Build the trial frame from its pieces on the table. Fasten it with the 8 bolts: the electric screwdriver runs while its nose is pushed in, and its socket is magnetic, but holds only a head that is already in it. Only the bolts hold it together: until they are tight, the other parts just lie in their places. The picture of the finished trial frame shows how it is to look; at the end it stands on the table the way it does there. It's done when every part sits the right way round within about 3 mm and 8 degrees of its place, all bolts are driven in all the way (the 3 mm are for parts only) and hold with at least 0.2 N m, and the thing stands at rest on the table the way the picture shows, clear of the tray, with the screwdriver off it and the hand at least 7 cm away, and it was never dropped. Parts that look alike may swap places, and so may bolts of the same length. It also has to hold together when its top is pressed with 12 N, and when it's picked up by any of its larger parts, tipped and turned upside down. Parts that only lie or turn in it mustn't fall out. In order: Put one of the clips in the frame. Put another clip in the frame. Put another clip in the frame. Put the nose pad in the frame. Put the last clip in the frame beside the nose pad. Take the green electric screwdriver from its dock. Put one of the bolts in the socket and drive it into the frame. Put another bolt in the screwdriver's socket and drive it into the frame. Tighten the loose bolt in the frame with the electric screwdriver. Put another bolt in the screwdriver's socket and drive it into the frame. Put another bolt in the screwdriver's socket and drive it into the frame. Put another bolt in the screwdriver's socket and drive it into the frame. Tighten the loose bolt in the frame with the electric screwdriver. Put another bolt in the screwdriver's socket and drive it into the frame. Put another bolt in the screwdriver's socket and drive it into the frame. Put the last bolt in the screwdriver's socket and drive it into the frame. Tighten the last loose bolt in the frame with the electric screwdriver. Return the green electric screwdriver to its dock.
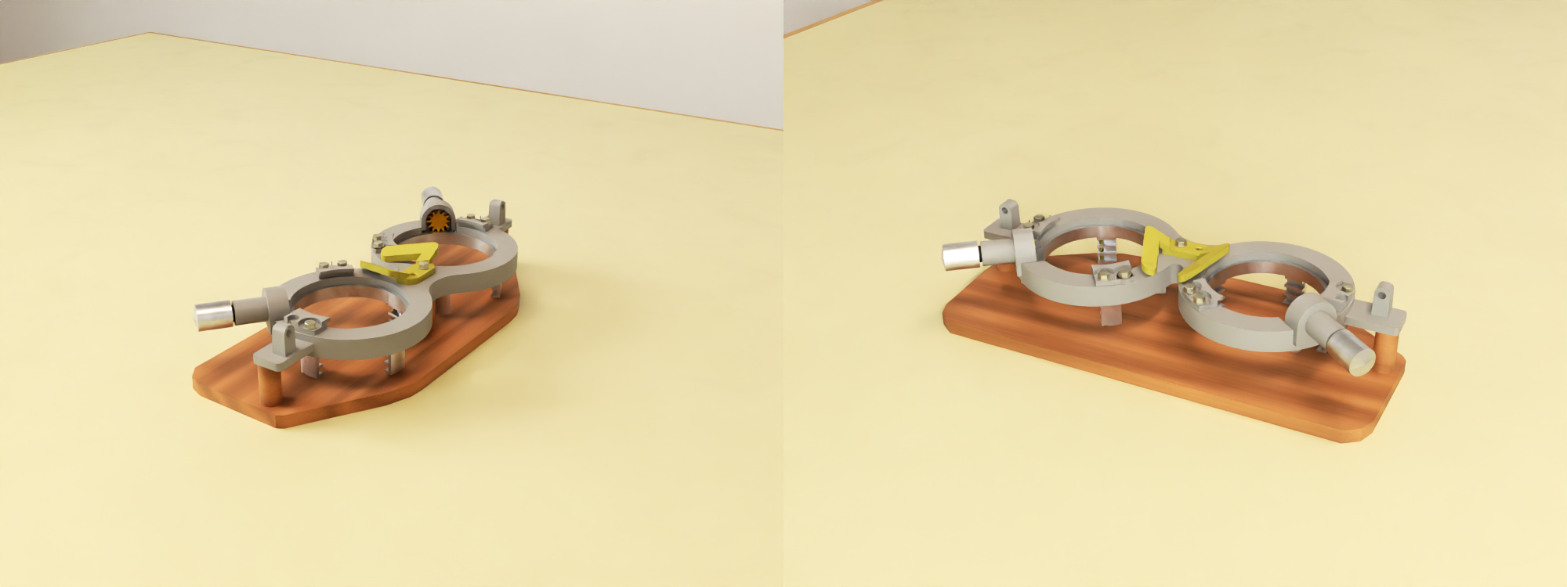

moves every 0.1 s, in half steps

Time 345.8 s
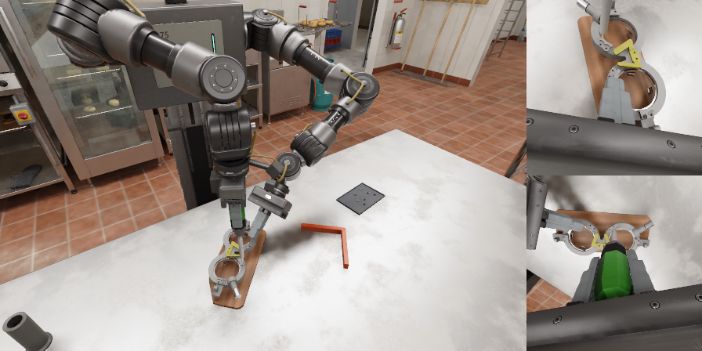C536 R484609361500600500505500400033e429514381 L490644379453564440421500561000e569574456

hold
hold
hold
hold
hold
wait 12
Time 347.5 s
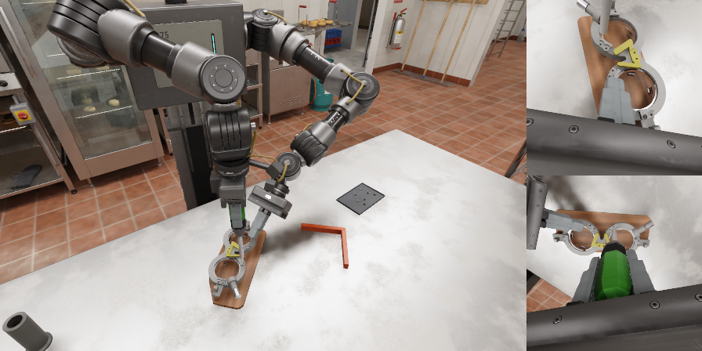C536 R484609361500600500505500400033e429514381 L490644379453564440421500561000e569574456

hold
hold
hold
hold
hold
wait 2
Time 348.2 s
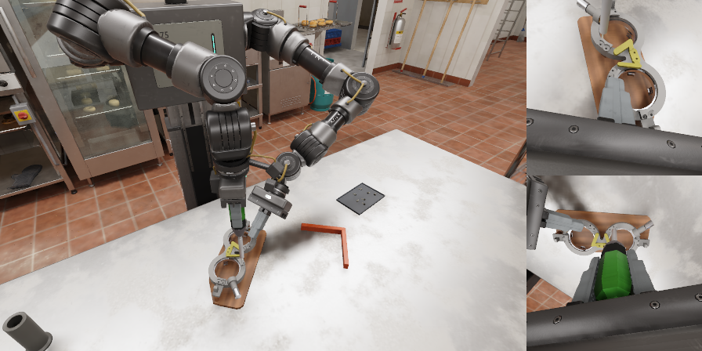C536 R484609361500600500505500400033e429514381 L490644379453564440421500561000e569574456

hold
hold
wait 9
R501500502
R503502500
R503506500
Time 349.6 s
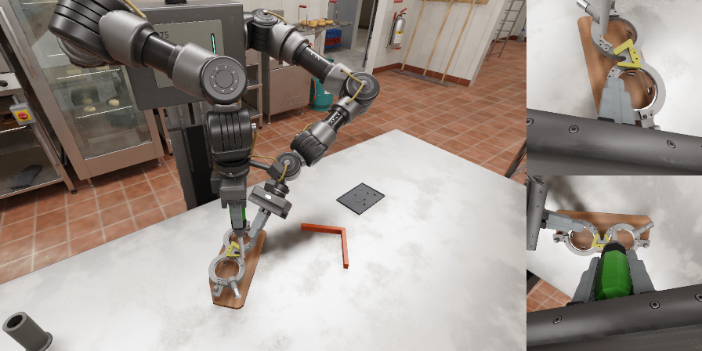C536 R484609361500600500505500400033e429514381 L489644379453564439421500561000e569574456

R503506500
R503506500
R501502502
R500500503
hold
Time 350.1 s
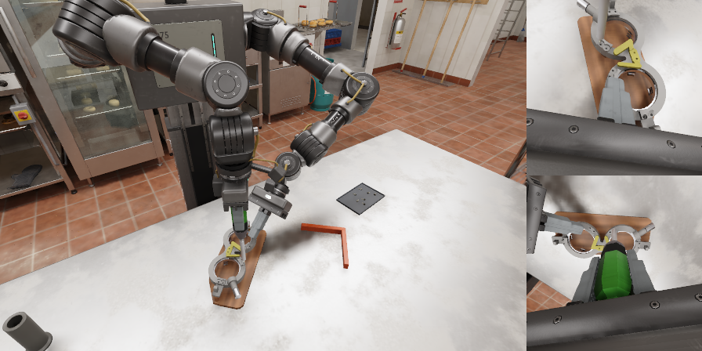C536 R485611361500600500505500400033e430515381 L490644379453564440421500561000e569574456

hold
hold
hold
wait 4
R498498501
R498500501
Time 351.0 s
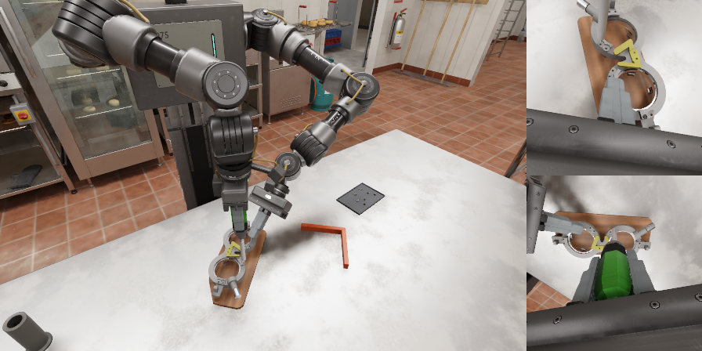C536 R485611361500600500505500400033e430515381 L490644379453564440421500561000e569574456

hold
R500500500
R500500500
R500500500
R500500500
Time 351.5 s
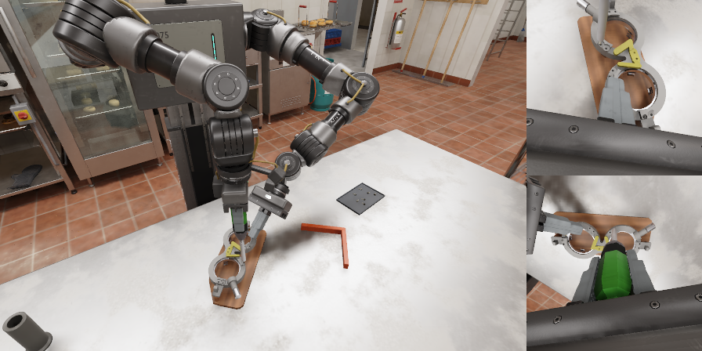C536 R485612361500600500504500400033e430516381 L490644379453564439421500561000e569574456

R498500501
R500502503
hold
R498500501
R497500500
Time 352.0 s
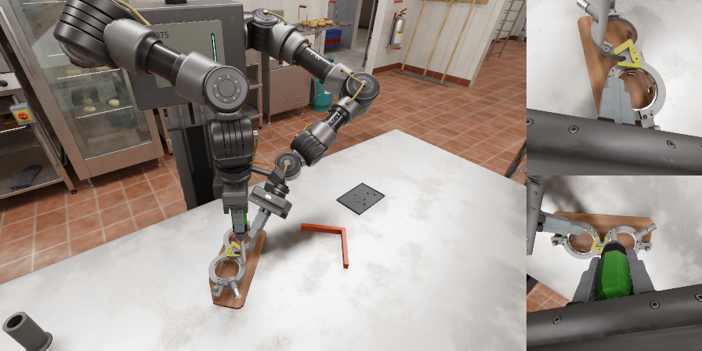C536 R485613362500600500505500400033e430517381 L490644379453564439421500561000e569574456

hold
R500500500
hold
R500500503
R498500501
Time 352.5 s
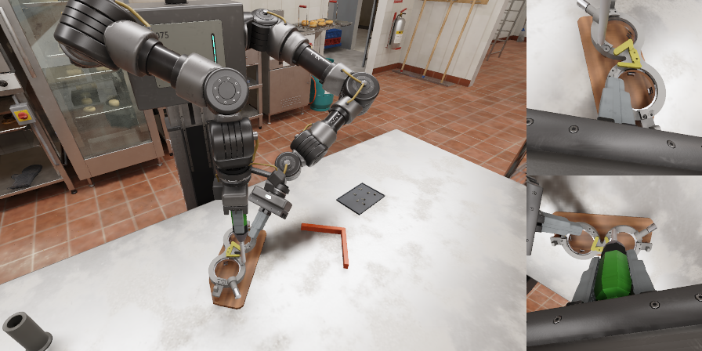C536 R485614362500600500505500400033e430517381 L490644379453564440421500561000e569574456

R500500500
R500500500501502502500
hold
R498500501500500500500
hold
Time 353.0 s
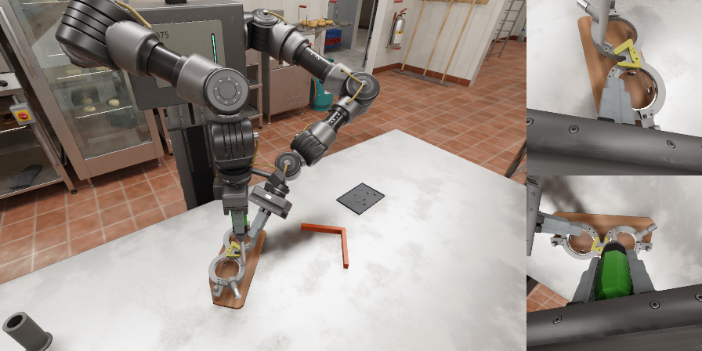C536 R485614362500600500504500400033e431517381 L490644379453564439421500561000e569574456

hold
hold
hold
hold
hold
R497500500
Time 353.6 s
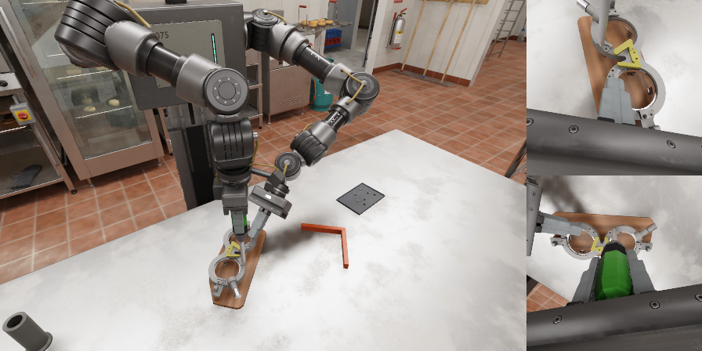C536 R485614362500600500504500400033e430517381 L490644379453564439421500561000e569574456

R499500498
hold
R500498500
hold
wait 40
R500500500
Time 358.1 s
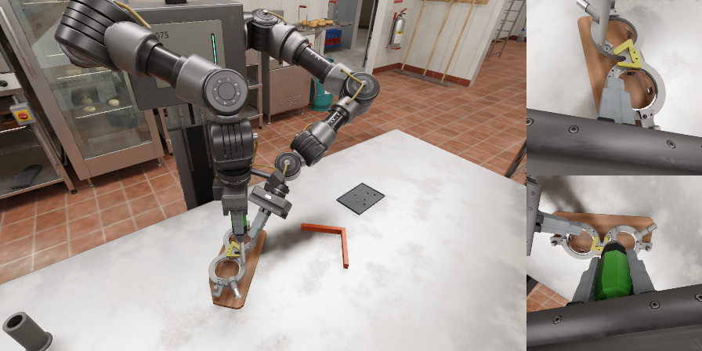C536 R485614361500600500504500400033e430518381 L490644379453564439421500561000e569574456

R502502499 L500502500
R502504499 L500506500
R500508500 L500510500
R500510500 L500512500
L500510500
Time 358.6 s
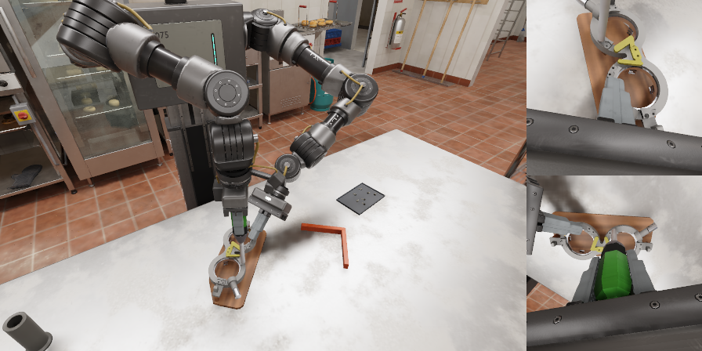C536 R485614361500600500504500400033e431518381 L489646379453564439421500562000e569575456

R500508497 L502508499
L500506497
L499506498
L500508500
L502508499502498499500
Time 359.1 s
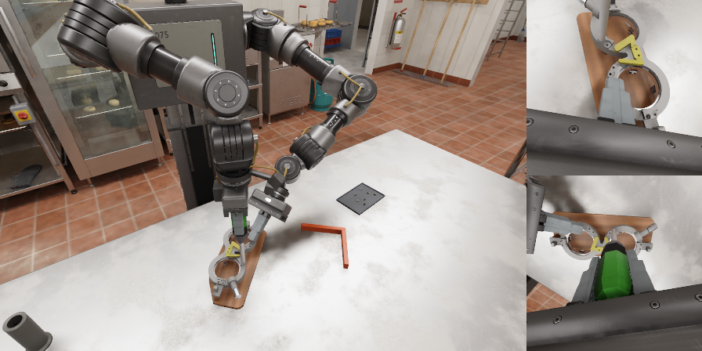C536 R485615361500600500504500400033e431518381 L489647379453563439421500561000e569576456

hold
hold
hold
R500506500
hold
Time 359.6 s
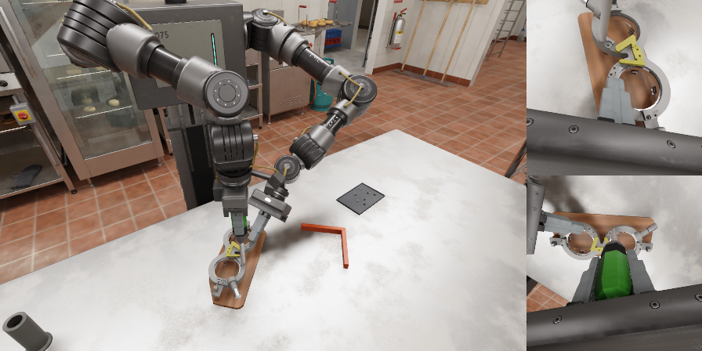C536 R485615361500600500504500400033e431518381 L489647379453564439421500561000e568576456

hold
hold
hold
hold
hold
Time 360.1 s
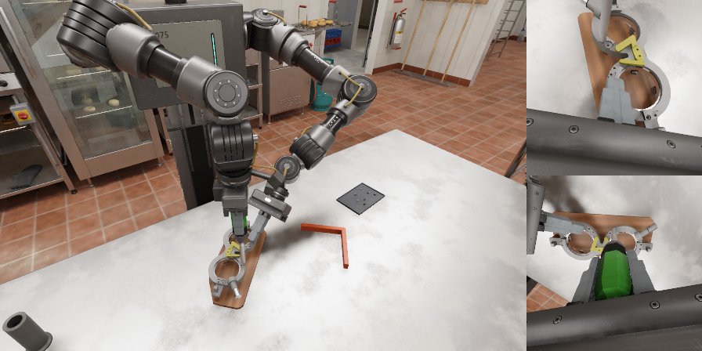C536 R485615361500600500504500400033e431518381 L489647379453564439421500561000e568576456

hold
hold
hold
hold
hold
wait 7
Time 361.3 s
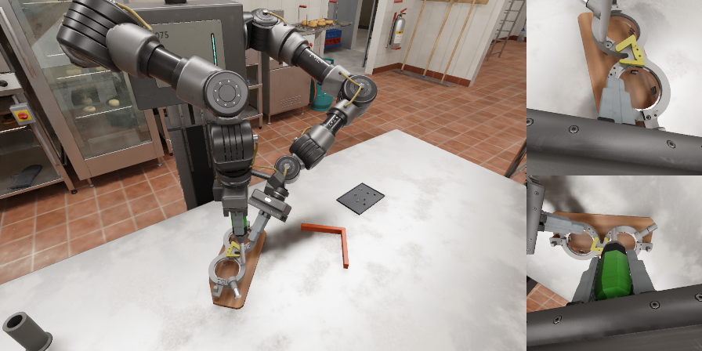C536 R485615361500600500504500400033e431518381 L489647379453564439421500561000e568576456

hold
hold
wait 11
R499504498
R499500498
R499494498
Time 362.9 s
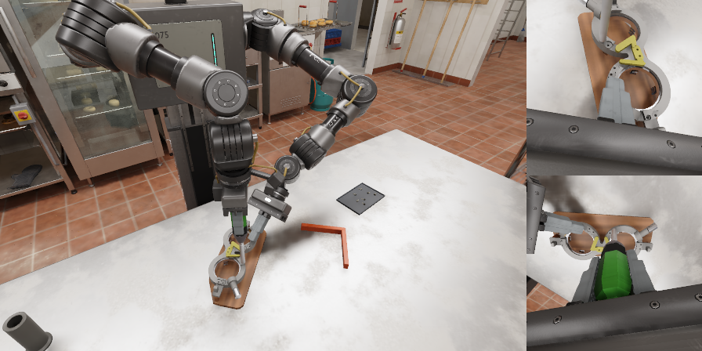C536 R485614361500600500504500400033e430518381 L489647379453564439421500561000e568576456

R500492500
R502486499
R500484500
R500488500
R500492500 L501506504
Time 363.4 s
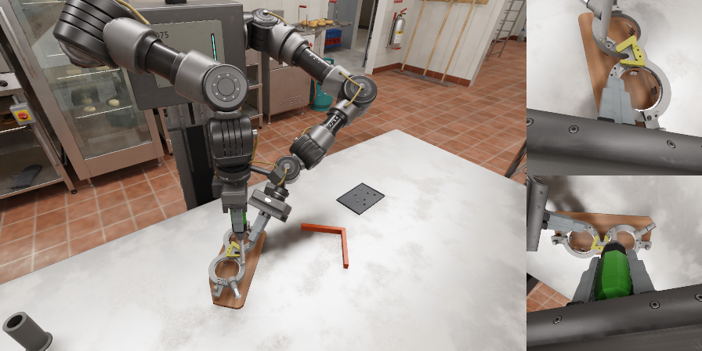C536 R484612361500600500504500400033e430516381 L489647378453564439421500561000e568576456

R501490502 L504502507
R502486509500504500500 L507494512
R502478522500512500500 L514484517
R499472540500522500500 L525478524505500496500
R499470558500532500500 L538478533508502494500
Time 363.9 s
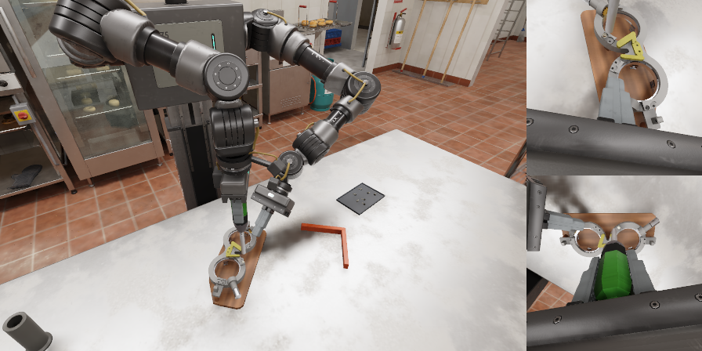C536 R485608366500600500495500400033e429513381 L493644382454565440421500561000e572573458

R500472578500542500500 L556484542512502490514
R504474596500550500500 L571494548515500487510
R506476604501556502500 L585502552521500485500
R506476607501558502500 L593506555524500482500e532444526
R505476603503558500500e517492514 L593508555523500481500
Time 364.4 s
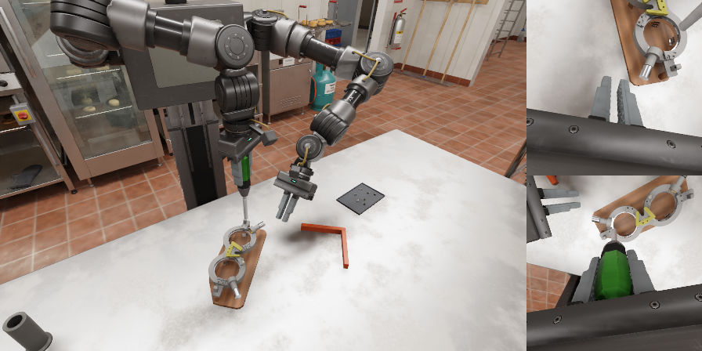C536 R486601391500600499450499414033e429510382 L513643395463579452421500561010e581560467

R504478598502556499500e523476525 L593508555523502481500
R503480591500552500500 L596506556526502481500
R503484576501542502500 L594508557526500481500
R504488554501532502500 L594508557525500480500
R501492533500520500500 L596508556525502480500
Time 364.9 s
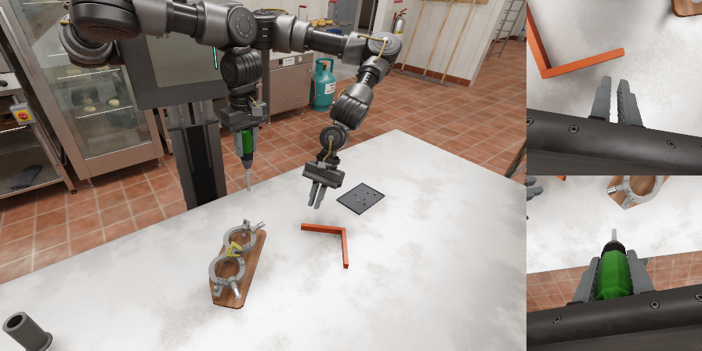C536 R487597412500600500420500441033e435507388 L536645409476592469421500562010e587550474

R498494517500510500500 L594506554526502481500e507468512
L593506555525500480500
L591506557523500481500
L597506560526500481500
L600506560526500481500
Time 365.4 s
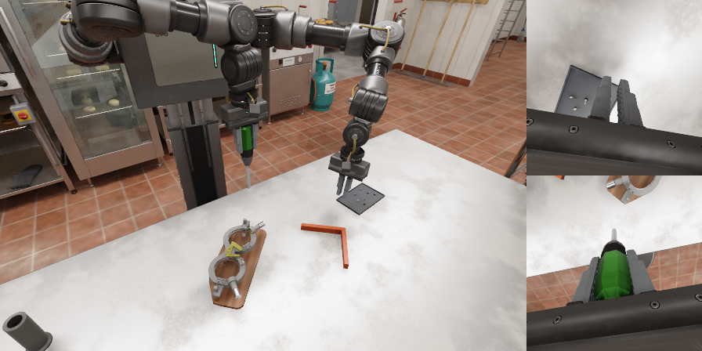C536 R487596415500600500416500446033e436507388 L564646426494600493422500562010e589543478

L597506560523502481500
L591506557523502481500e500488497
L583510550522500482500
L566512539517500486500e497512497
L548512530512502490500
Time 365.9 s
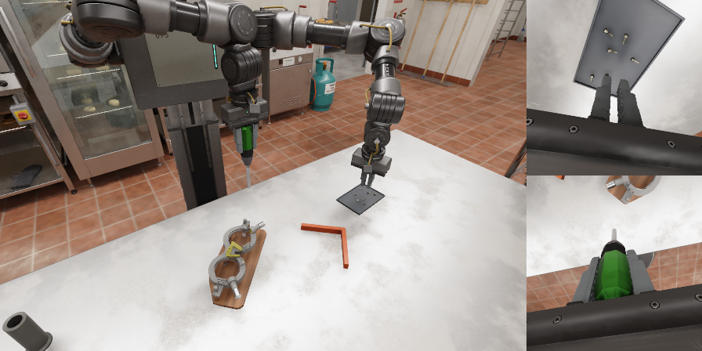C536 R487596415500600500416500446033e436507388 L587649440509599512422500563010e589543479

L531514521509502492500
L516512510
L506506501
L500502500
hold
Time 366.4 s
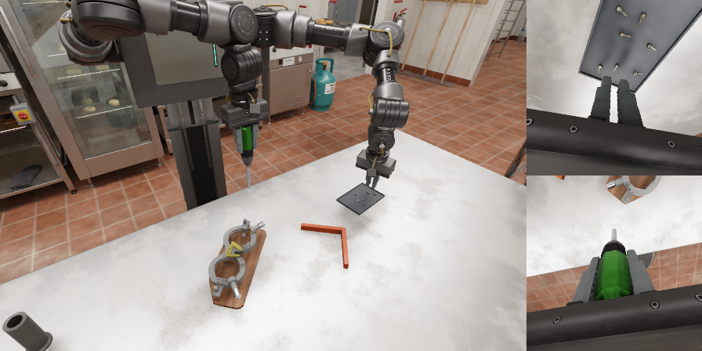C536 R487596415500600500416500446033e436507388 L592651443513598516423500563010e588544478

hold
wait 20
L500502500
L501506502500502500500
L501512502500504500500
L503520500500506500500
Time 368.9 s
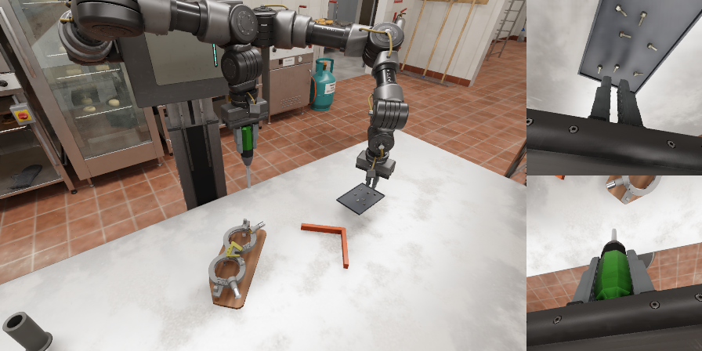C536 R487596415500600500416500446033e436507388 L592652443513598516423500564010e588545478

L503524500500506500500
L500522500500506500500
L500516500
L500508500
L498504501
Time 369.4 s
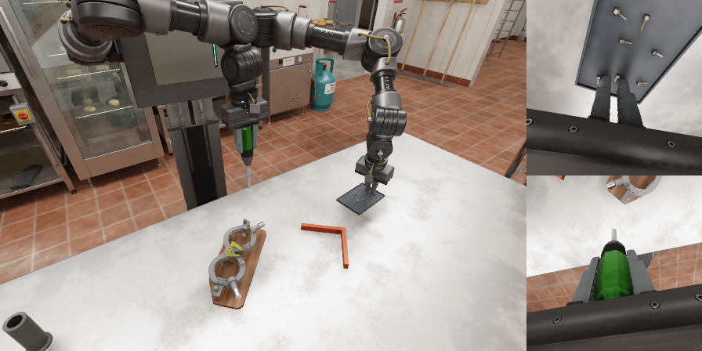C536 R487596415500600500416500446033e436507388 L592658443513598516426499567010e587548477

hold
L498502501500500500490
hold
hold
hold
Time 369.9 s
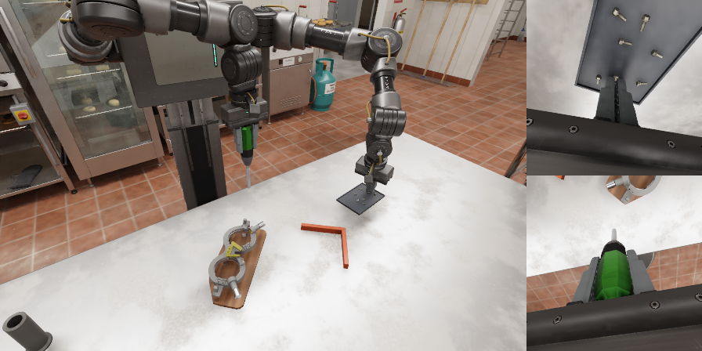C536 R487596415500600500416500446033e436507388 L592658443514598515426500567002e587548477

hold
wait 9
L498500501
L500496500
L500492500
L490484498498500501500
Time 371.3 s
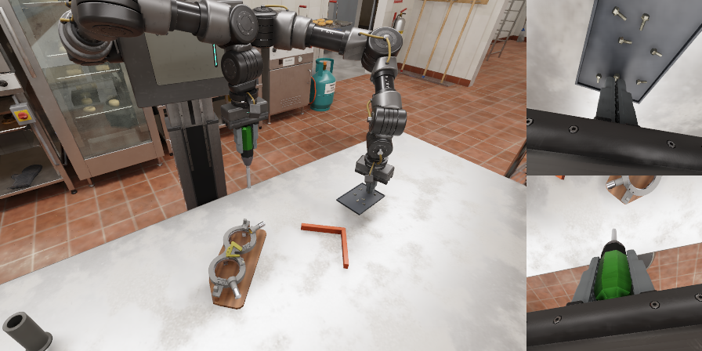C536 R487596415500600500416500446033e436507388 L592657443513598515426499567002e588548477

L478480495495502504500
L461476491491502510500
L443476488484500518500
L422482481478500524500
L406486474475502529500
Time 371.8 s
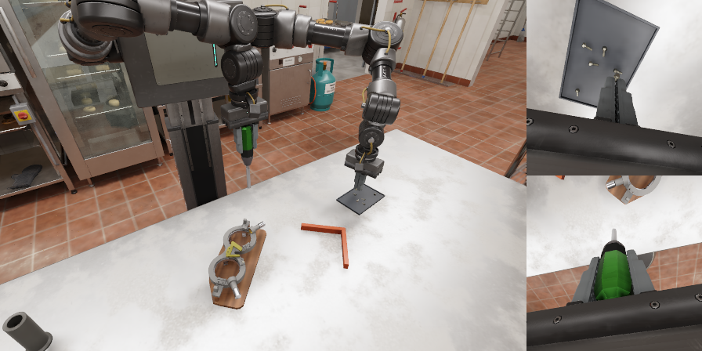C536 R487596415500600500416500446033e436507388 L580652440502600504427499568002e590545484

L395486473472504531500
L390486474470502533500
L390486474470502533500e505512537
L390488474470502533500
L389488473469502531500
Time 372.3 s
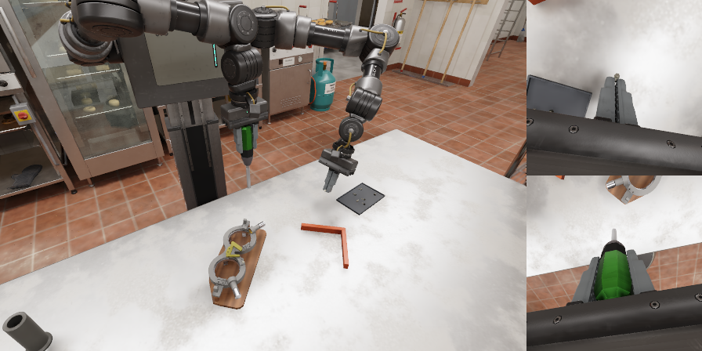C536 R487596415500600500416500446033e436507388 L551648432473594478429497571002e592548494

L386488472467502532500
L387486474467502532500
L389486476469502531500e492538506
L389486473469502531500
L390486471469502531500
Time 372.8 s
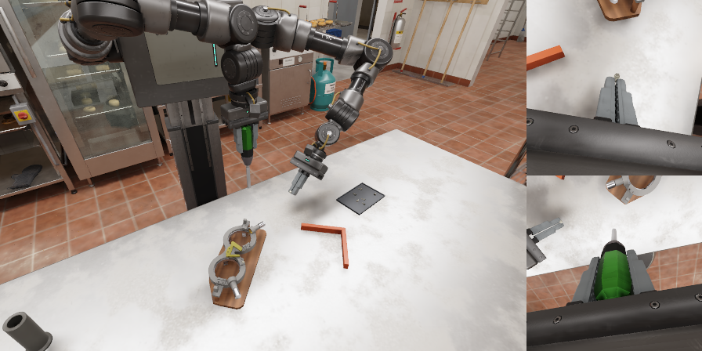C536 R487596415500600500416500446033e436507388 L521644425449573455432497573002e590559497

L395484473469502531500
L400484474469500528500
L407484473474500525500e472562476
L420484473480500519500
L437486474485500513500
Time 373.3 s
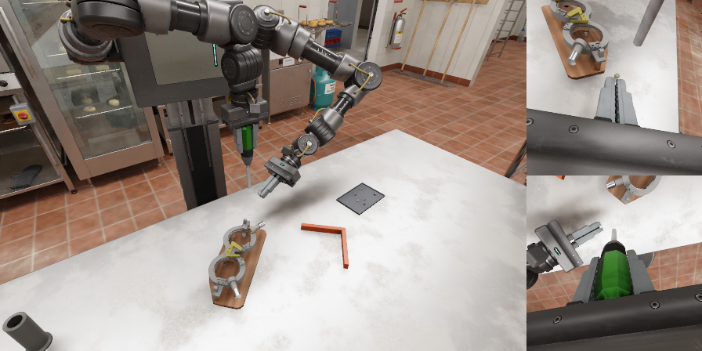C536 R487596415500600500416500446033e436507388 L493640417433544440433499574002e583575492

L456492479491500508500
L474494485
L487496490
L495498497
hold
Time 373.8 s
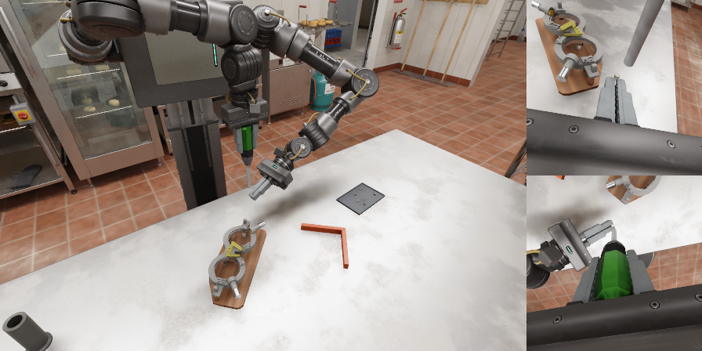C536 R487596415500600500416500446033e436507388 L488639414432541439433500574002e580579488

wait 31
R501500502
R503504500e501494504
R503510497e502492506
R503512495e504494505
R503514495
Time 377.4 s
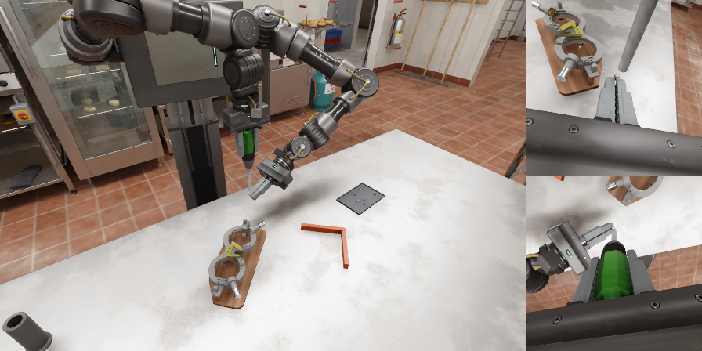C536 R488598414500600500416500446033e437506389 L488638414432541439433500574002e580579488

R503512497
R500508497
hold
R500498500
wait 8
R498500501
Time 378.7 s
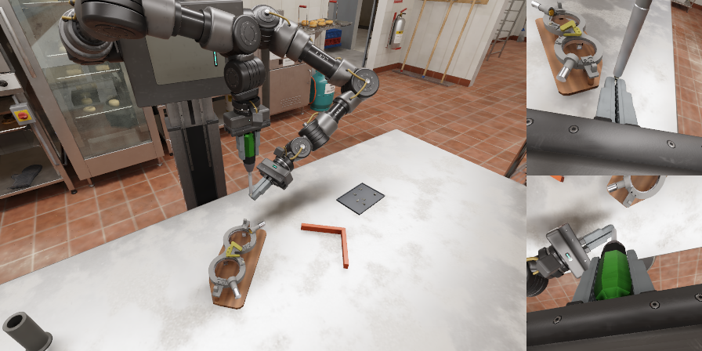C536 R488601414500600500416500446033e437507389 L488639414432541439433500574002e580579488

R497504500
R497504500500488500500
R500502500500472500500
R500500500500444500500
R501500502500416500500e503478513
